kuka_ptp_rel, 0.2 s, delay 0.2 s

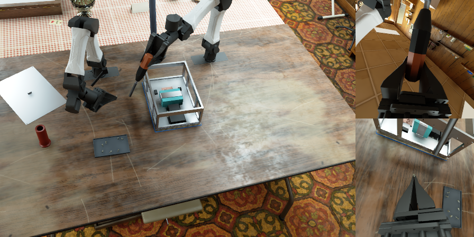R joints -24 14 117 67 45 30, 312 -264 847, 8 74 -67, 86 28 42, 2. L joints 62 -2 119 -32 104 10, 322 -128 1043, 66 -75 7, 75 64 -19, 34. Camera 1401 -410 2071, -58 25 -78, 29 95 9

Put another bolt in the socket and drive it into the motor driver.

R: PTP_REL {A1 2.42, A2 1.05, A3 -0.57, A4 0.02, A5 -2.29, A6 8.25}
R: GRIP(1.3)
L: GRIP(23.8)
